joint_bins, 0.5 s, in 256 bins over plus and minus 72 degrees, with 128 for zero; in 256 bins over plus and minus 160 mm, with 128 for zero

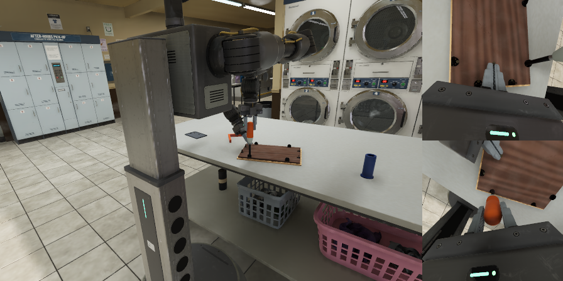R joints 96 9 -110 112 -70 -2 -38, 426 -68 173, 0 0 -100, 77 -64 -1, 34. L joints 78 15 -122 83 -19 6 -101, 519 -10 52, 0 -61 -79, -98 -15 11, 2. Torso joints 787. Base. Camera -520 -654 492, 70 63 -32, 66 -75 -5

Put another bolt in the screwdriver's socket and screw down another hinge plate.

128 128 128 128 128 128 128 56 123 121 125 119 136 129 114 1 128 128 128 128
